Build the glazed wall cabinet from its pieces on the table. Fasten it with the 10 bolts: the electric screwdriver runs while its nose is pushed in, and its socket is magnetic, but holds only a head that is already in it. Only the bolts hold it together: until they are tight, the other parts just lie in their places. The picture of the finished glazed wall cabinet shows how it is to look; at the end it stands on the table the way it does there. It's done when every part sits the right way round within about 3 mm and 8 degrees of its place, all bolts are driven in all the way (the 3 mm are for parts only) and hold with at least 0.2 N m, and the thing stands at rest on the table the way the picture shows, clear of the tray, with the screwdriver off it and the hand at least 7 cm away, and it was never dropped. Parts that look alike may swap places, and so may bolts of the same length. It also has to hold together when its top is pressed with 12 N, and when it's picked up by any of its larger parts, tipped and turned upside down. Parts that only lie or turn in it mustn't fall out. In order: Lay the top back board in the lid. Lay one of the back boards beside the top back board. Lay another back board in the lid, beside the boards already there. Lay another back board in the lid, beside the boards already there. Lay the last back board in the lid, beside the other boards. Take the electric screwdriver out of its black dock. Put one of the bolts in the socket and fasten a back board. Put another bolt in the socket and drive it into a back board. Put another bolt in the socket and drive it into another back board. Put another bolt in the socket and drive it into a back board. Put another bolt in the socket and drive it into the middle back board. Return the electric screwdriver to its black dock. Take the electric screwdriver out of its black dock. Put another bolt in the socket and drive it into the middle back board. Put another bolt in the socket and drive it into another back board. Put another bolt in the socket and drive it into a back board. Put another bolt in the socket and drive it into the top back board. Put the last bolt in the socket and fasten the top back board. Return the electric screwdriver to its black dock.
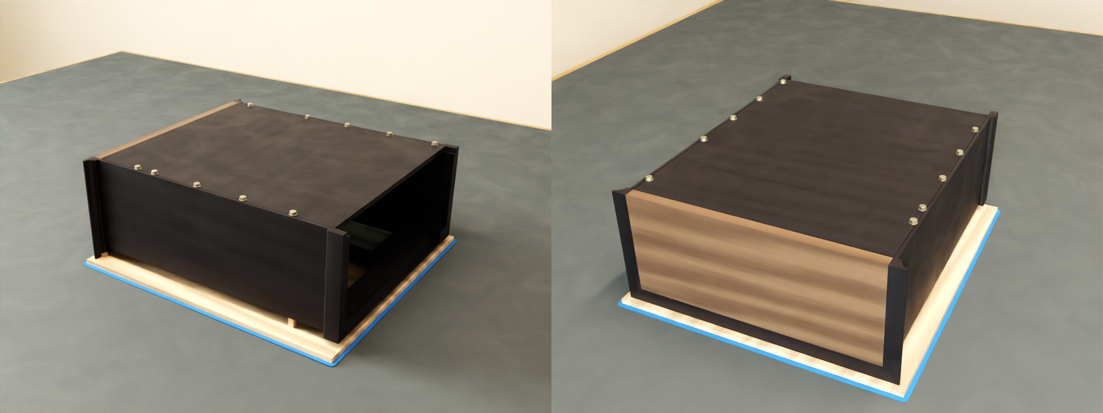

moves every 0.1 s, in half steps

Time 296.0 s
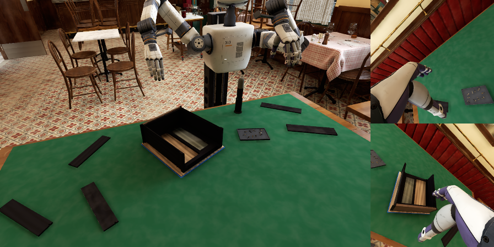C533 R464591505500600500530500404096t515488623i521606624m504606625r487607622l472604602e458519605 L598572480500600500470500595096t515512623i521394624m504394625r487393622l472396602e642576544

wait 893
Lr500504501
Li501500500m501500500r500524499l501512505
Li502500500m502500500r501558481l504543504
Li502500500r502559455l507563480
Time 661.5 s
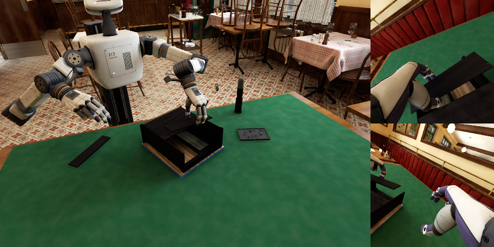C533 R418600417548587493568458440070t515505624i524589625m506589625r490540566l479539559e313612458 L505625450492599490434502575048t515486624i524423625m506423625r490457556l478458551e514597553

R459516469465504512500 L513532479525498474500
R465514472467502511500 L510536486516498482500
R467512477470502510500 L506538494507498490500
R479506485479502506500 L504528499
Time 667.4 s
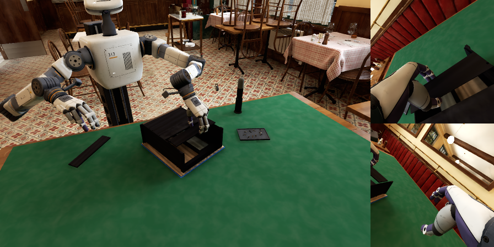C533 R410603411541587471570450449070t515505624i524589625m506589625r490540566l479539559e304609463 L507634448502600500433501575048t515486624i524424625m506423625r490457556l478458551e510597547

L504512501499500502500
L504512501
L502512501
L500512500
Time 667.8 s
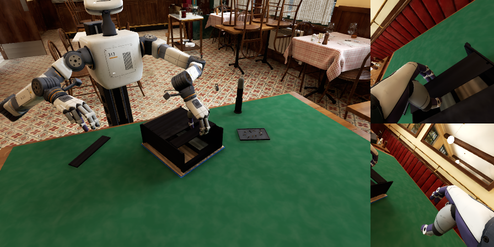C533 R410603411541587471570450449070t515505624i524589625m506589625r490540566l479539559e304609463 L508637448501600500433501575048t515486624i524423625m506423625r490457556l478458551e510599547

hold
L500500500
hold
hold
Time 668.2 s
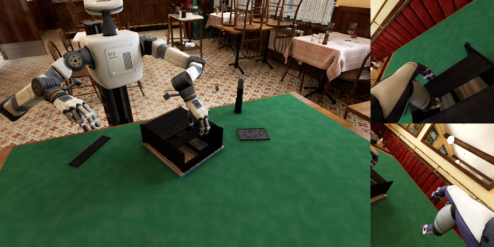C533 R410603411541587471570450449070t515505624i524589625m506589625r490540566l479539559e304609463 L508637448501600500433501575048t515486624i524424625m506423625r490457556l478458551e510599547

hold
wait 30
L499500498
L497500495
L495500494t502476495
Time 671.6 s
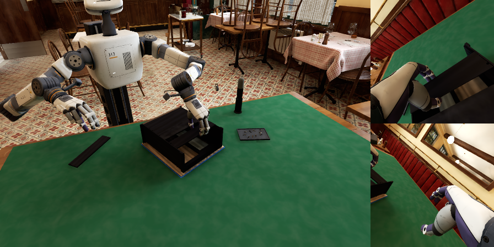C533 R410603411541587471570450449070t515505624i524589625m506589625r490540566l479539559e304609463 L507637447501600500433501575048t515486624i524424625m506423625r490457556l478458551e510599547

L497500497500498500500
hold
L499498498500500500500
hold
Lt503476496
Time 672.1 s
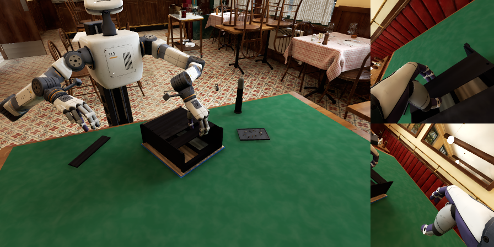C533 R411603411541587471570450449070t515505624i524589625m506589625r490540566l479539559e304609463 L507637447501600501433500574048t515486624i524424625m506423625r490457556l478458551e509599546

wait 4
L498500499
L496502499499500502500
hold
L499502498498500501500t503477496i499510499
L499502498498500501500t502489499i499505500m500505499
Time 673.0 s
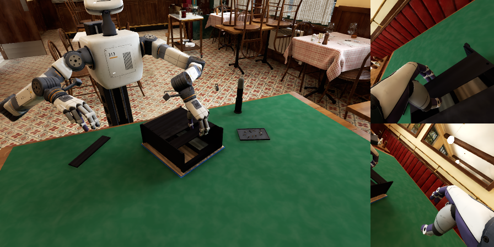C533 R411603411541587471570450449070t515505624i524589625m506589625r490540566l479539559e304609463 L507637447501600500433500574048t515486624i524424625m506423625r490457556l478458551e509599546

Lt500501500i500499500m500499500
Lt500502500i500498500m500498500
Lt500504500i501496500m500496500
Li500495500m500494500r500501502l500501502
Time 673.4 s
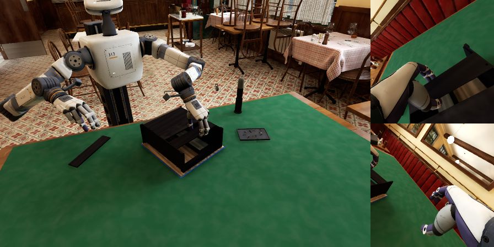C533 R410603411541587471570450449070t515505624i524589625m506589625r490540566l479539559e304609463 L507637447500600499433501574052t514489624i524422626m506422626r490457556l478458551e509599546

Lt501502500m500496500r500503504l500501503
Lt501500500r500502506l501502506
Lt501499500r500501503l500501504
Lr500500502l500500503
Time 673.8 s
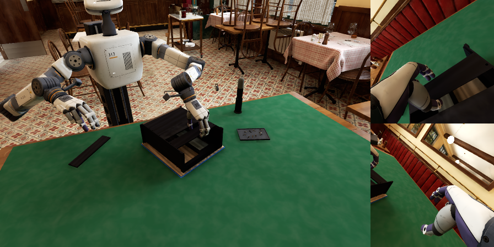C533 R410603411541587471570450449070t515505624i524589625m506589625r490540566l479539559e304609463 L507637447500600499433501574058t515490624i524417626m506417626r490460561l479460556e509599547

Lt500499500r500500502l500500502
hold
Lr500500502
Lr500500502l500500501
Lr500500502
Lr500500502
Ll501501501
hold
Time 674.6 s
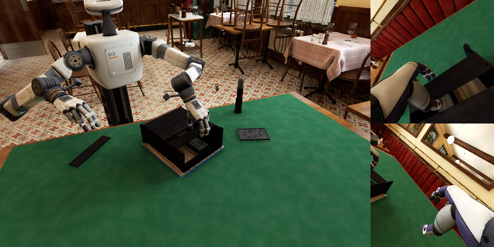C533 R410603411541587471570450449070t515505624i524589625m506589625r490540566l479539559e304609463 L507637447500600499433501574058t515490624i524417626m506417626r490460566l478460559e509599547

L497498495505500506500
L494496492510500509500
L493496489514500510500
L493496489512502510500
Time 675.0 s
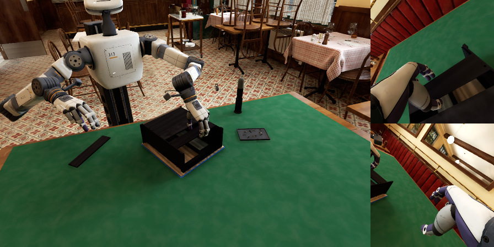C533 R410603411541587471570450449070t515505624i524589625m506589625r490540566l479539559e304609463 L506637446495600505433493574058t515490624i524417626m506417626r490460566l479461560e507598543

L495494490512502510500
L492494491511500512500
L492496493512500510500
L489496495510500509500
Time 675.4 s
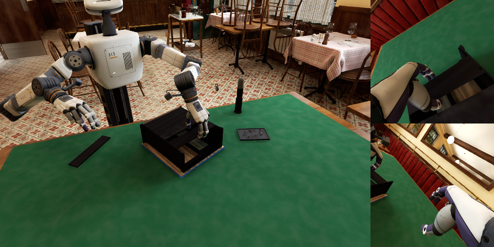C533 R410603411541587471570450449070t515505624i524589625m506589625r490540566l479539559e304609463 L505636444488599512434483573058t515490624i524417626m506417626r490460566l479461560e504596539

L491496501
L490498505
L493502510
L491502510
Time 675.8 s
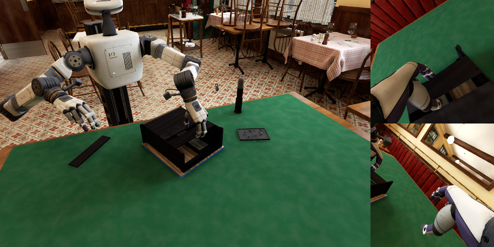C533 R410603411541586471570450449070t515505624i524589625m506589625r490540566l479539559e304609463 L502636445486598515435479573058t515490624i524417625m506417626r490460566l479461560e503595538

L491502508
L489500507
L489500507
L489500507
